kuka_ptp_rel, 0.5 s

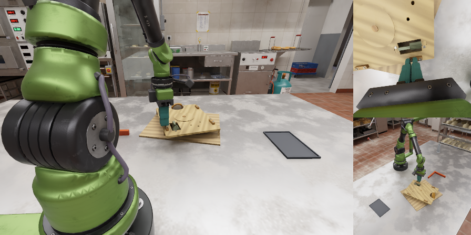R joints 12 20 -3 120 -11 47 -132, 338 -93 60, -1 0 -100, -97 -22 1, 6. Camera -174 -122 314, 90 -2 -43, -3 -100 -1

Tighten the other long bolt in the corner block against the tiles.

PTP_REL {A1 -7.05, A2 1.06, A3 -7.99, A4 -1.11, A5 4.16, A6 0.73, A7 37.30}
GRIP(3.9)
